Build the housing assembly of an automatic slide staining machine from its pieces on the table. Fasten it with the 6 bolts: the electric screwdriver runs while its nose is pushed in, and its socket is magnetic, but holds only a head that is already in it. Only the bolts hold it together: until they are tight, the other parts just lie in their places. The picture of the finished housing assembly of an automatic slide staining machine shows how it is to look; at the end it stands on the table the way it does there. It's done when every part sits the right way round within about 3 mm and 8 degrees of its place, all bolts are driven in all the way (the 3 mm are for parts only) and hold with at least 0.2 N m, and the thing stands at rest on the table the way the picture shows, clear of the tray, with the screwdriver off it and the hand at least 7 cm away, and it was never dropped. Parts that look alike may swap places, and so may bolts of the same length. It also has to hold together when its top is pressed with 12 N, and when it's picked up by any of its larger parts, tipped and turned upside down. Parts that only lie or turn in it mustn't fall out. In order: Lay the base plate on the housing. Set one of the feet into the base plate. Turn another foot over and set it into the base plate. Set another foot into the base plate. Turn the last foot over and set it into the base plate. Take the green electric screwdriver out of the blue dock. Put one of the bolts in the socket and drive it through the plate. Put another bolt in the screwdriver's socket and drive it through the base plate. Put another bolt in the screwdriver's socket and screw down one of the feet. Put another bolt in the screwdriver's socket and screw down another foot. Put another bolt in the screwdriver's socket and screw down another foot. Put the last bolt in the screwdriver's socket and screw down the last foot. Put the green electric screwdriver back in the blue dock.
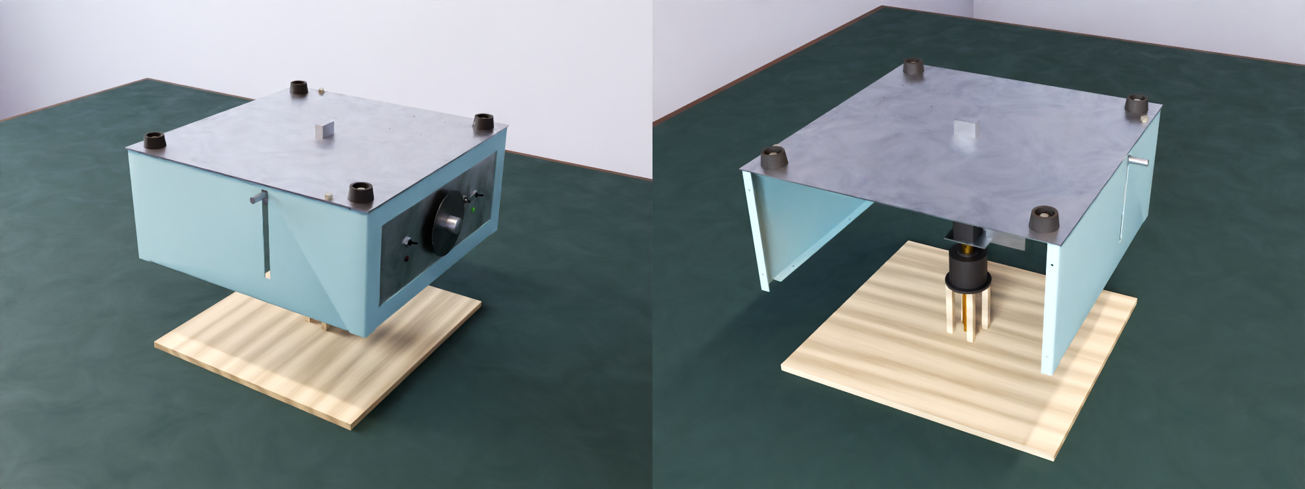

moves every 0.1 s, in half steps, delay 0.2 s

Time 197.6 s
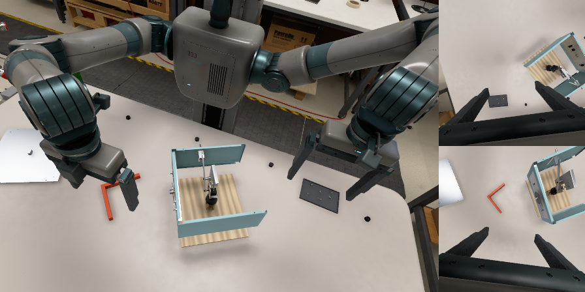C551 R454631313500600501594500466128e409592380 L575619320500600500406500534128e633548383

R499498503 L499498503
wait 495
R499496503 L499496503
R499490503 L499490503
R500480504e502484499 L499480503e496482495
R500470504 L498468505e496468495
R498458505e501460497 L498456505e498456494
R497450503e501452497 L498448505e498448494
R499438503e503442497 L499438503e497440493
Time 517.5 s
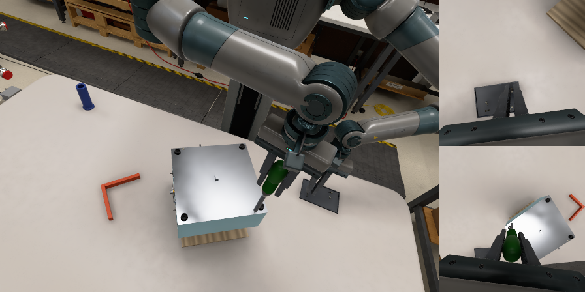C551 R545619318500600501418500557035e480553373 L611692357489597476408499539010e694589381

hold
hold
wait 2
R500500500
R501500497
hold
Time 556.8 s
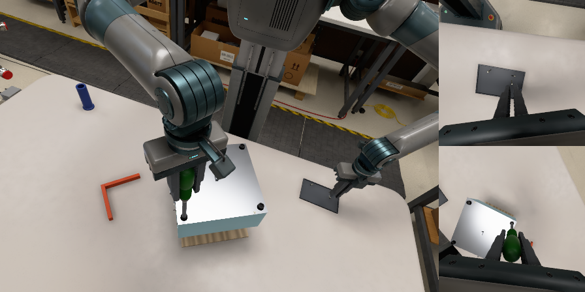C551 R498619312500600501412500452035e451552383 L635693355500600500600500492009e700580385

hold
hold
R500500504
R500504504
R500510504
R499514503
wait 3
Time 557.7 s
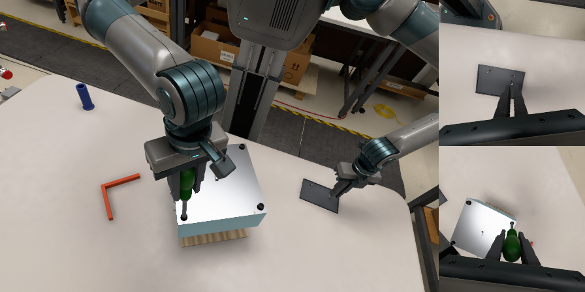C551 R498620312500600500412500452035e450553383 L635693356500600500600500492009e700580385

R497510503
hold
R497512503
hold
hold
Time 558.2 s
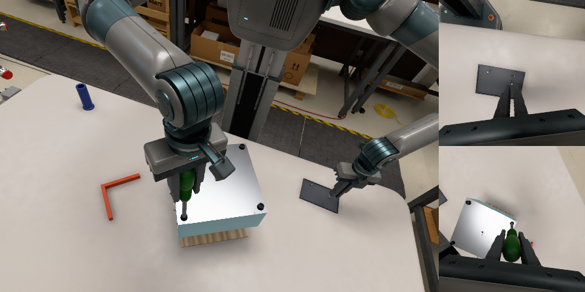C551 R498620312500600501412500452035e451553383 L635693356500600500600500492009e700580385

hold
R499512503
hold
hold
hold
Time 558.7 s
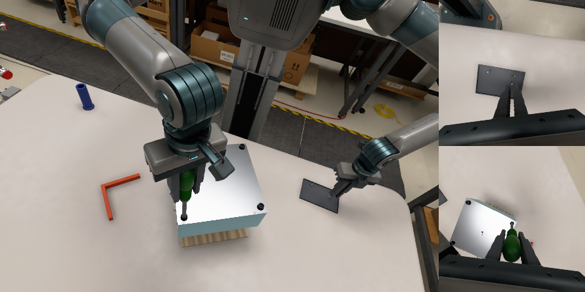C551 R498620312500600501412500452035e451553383 L635693356500600500600500492009e700580385

hold
hold
R499512503
hold
hold
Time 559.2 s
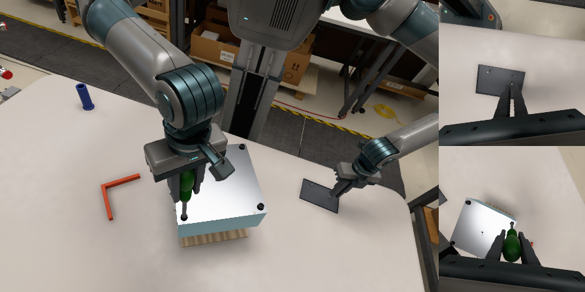C551 R498621312500600501412500452035e451553383 L635693356500600500600500492009e700580385

hold
R497512503
hold
hold
R499512503
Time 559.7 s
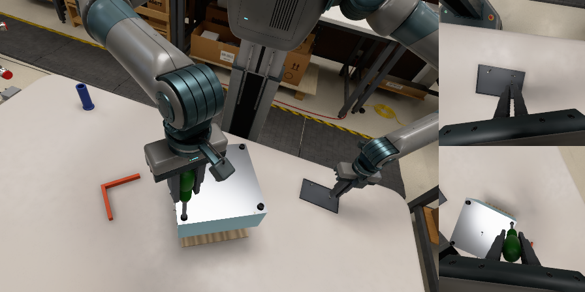C551 R498621312500600501412500452035e451553383 L635693356500600500600500492009e700580385

hold
hold
hold
hold
R497512503
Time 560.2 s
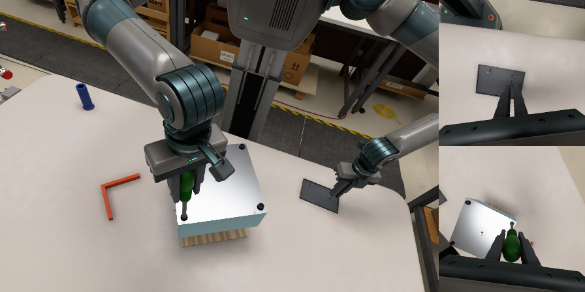C551 R498621312500600501412500452035e451554383 L635693356500600500600500492009e700580385

hold
hold
R499512503
hold
hold
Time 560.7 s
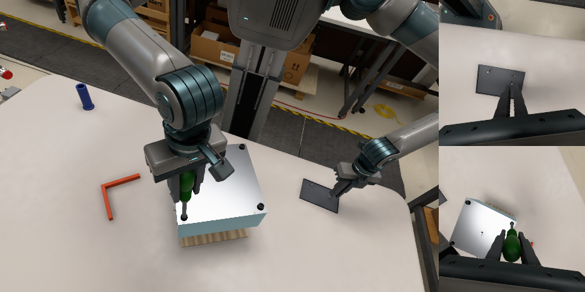C551 R498621312500600501412500452035e451554383 L635693356500600500600500492009e700580385

hold
hold
R497512503
hold
hold
